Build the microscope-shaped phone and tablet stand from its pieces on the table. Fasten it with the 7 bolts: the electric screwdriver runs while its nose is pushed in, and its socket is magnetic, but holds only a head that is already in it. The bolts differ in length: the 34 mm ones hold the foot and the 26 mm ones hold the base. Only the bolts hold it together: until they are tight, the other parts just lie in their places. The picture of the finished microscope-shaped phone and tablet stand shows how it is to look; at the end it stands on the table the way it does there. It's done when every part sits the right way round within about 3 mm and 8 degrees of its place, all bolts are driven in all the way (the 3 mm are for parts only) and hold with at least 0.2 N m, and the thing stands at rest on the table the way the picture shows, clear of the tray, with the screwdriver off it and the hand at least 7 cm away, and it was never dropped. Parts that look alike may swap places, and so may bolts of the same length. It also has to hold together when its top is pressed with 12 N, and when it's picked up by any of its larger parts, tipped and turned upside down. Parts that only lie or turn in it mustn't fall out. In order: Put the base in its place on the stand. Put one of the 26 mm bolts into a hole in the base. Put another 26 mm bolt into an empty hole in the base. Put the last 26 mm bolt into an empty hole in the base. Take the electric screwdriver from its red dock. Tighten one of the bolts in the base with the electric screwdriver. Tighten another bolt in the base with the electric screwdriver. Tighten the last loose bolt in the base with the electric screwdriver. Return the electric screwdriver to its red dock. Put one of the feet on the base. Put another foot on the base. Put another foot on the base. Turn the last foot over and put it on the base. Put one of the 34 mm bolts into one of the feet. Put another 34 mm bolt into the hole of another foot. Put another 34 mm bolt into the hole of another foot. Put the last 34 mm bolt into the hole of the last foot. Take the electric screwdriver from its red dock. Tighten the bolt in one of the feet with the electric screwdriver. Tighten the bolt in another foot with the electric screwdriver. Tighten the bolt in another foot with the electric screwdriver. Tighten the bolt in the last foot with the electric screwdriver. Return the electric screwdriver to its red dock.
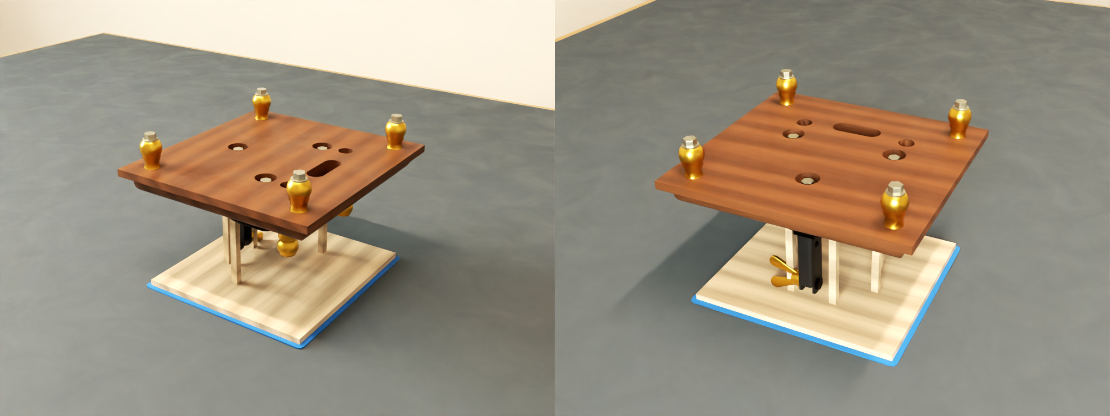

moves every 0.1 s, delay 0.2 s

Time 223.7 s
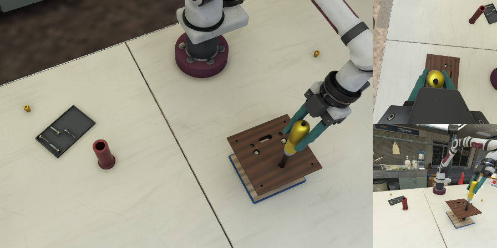C560 R557688353470594487460500592035

hold
R500504500
hold
hold
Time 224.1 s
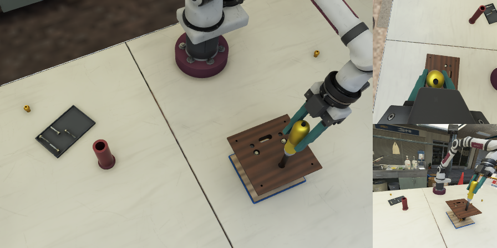C560 R557688353470594487460500592035

R499504500
hold
hold
hold
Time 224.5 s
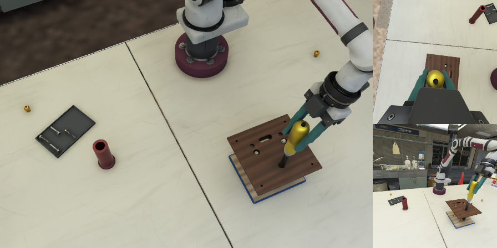C560 R557688353470594487460500592035

hold
R500504500
R500504500500500500500
hold
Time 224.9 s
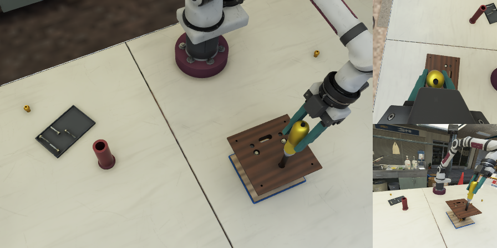C560 R557688353470595487460500592035

hold
hold
hold
hold
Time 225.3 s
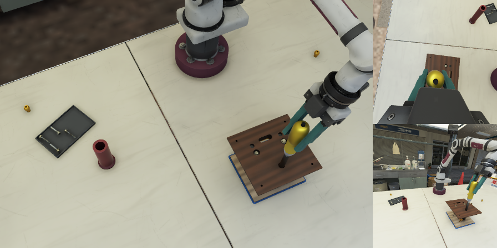C560 R557688353470594487460500592035

hold
hold
hold
hold
hold
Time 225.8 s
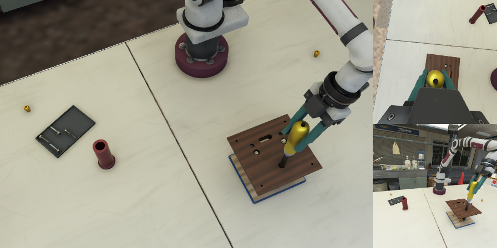C560 R557688353470594487460500592035

hold
hold
hold
hold
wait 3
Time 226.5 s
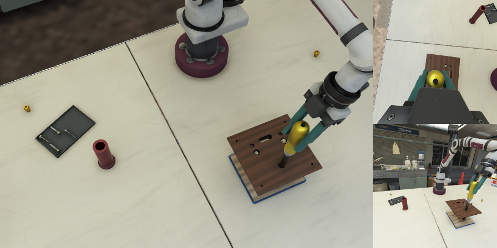C560 R557688353470594487460500592035

hold
hold
hold
hold
hold
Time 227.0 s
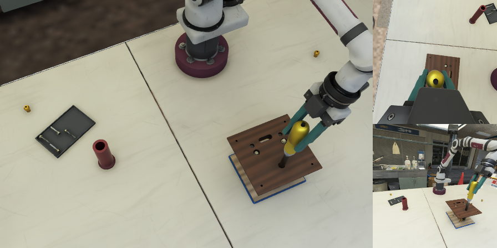C560 R557688353470594487460500592035

hold
hold
hold
hold
hold
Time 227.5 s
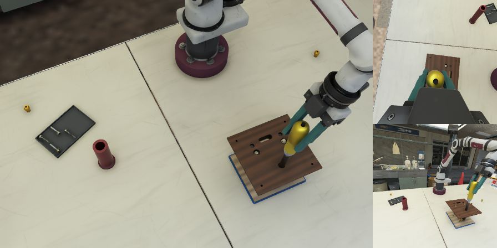C560 R557688353470594487460500592035

R500503500
R500496500
R501488502
R503481510
R505476520
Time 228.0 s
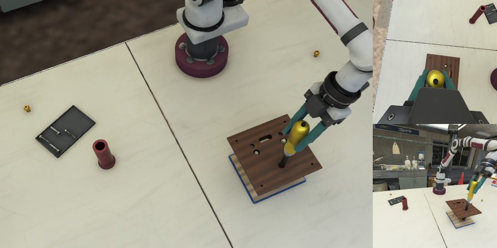C560 R557688353470594487460500592035

R507481530
R507489536
R505498532
R502504522
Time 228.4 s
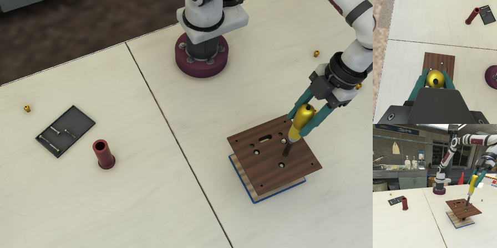C560 R559680360470594487460500592035

R501508511
R500508504
R500505501
hold
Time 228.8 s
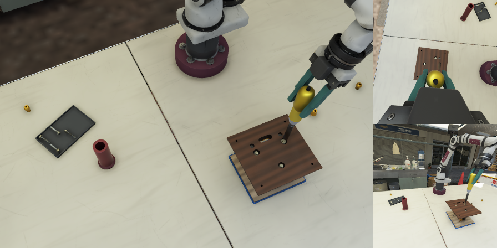C560 R560681370470594487460500592035

hold
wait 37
R500501500
R500502499
R500503499
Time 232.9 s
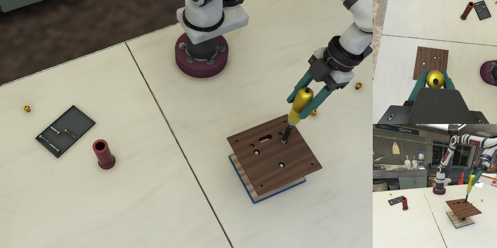C560 R560683370470595487460500592035

R500503500
R500503501
R500503501
R501503500
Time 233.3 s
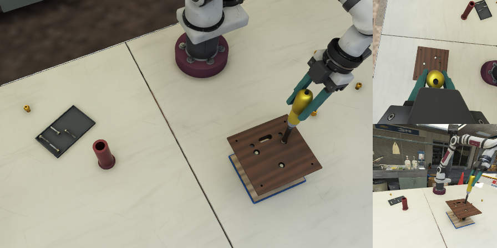C560 R560684370470594487460500592035

R500504500
R500504500
hold
R500502500
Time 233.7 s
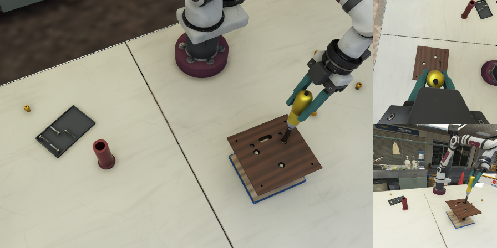C560 R560685370470594487460500592035

R500503500
R500503500
R500503500
R500503500
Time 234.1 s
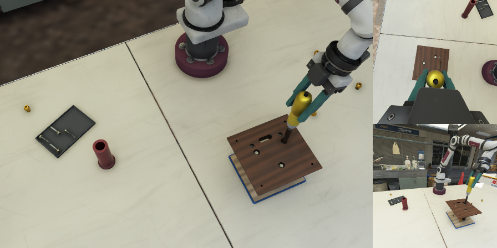C560 R560686370470595487460500592035

R500504500
hold
R500503500
R500503500
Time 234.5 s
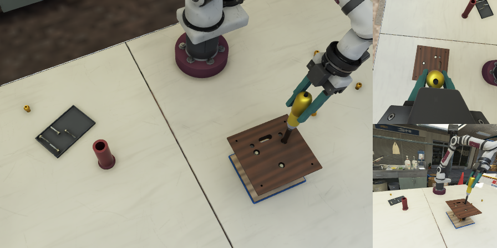C560 R560687370470595487460500592035

R500504500
R500504500
R500504500
R500504500
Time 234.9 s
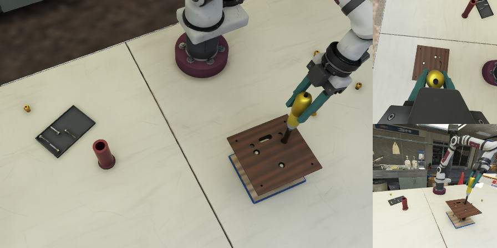C560 R560687370470594487460500592035

hold
hold
hold
R500504500
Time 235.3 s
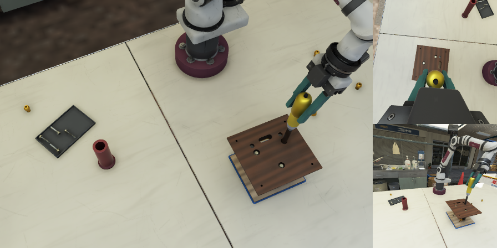C560 R560687370470594487460500592035

hold
hold
hold
hold
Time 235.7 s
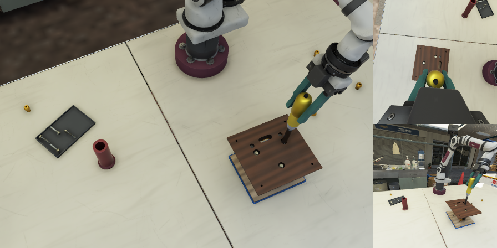C560 R560687370470594487460500592035

R500504500
hold
hold
hold
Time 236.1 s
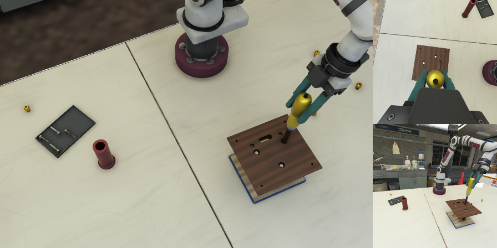C560 R560688370470594487460500592035

hold
hold
hold
R500503500
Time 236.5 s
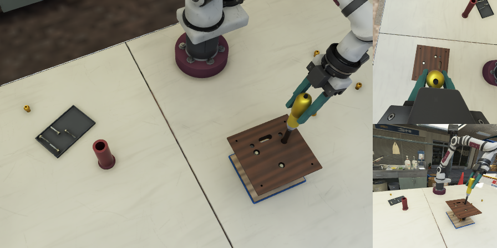C560 R560688370470594487460500592035

R500504500
hold
hold
hold
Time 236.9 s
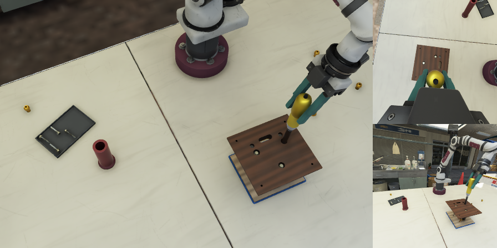C560 R560688370470594487460500592035

hold
R500503500
R500504500
hold
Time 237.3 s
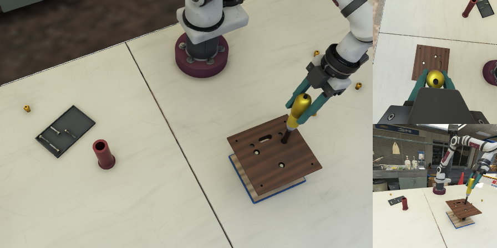C560 R560688370470595487460500592035

hold
hold
R499504500
hold
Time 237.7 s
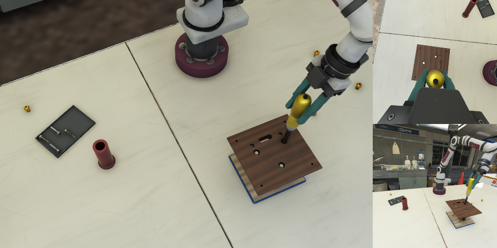C560 R560688370470594487460500592035

hold
R500504500
hold
hold
